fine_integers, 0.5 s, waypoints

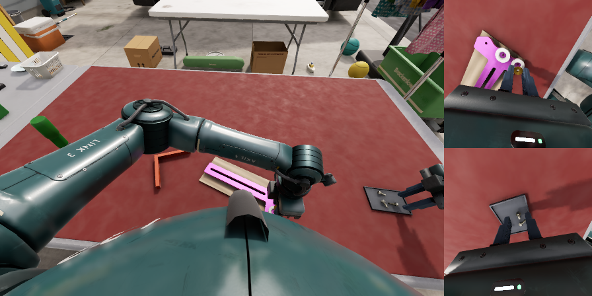R 375 -516 801, 4 24 -97, -99 13 0, 30. L 310 -129 825, 0 0 -100, -100 0 0, 18. Base. Camera 105 7 1319, 63 6 -78, 10 -100 0
37495,-51581,80136,-19421,22116,2384,3018,30991,-12857,82453,-22186,22234,-91,1804,0,0,0

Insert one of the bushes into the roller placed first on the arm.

37419,-51680,80071,-19422,22117,2384,3018,30972,-12658,80253,-22191,22233,-86,905,3,-11,0
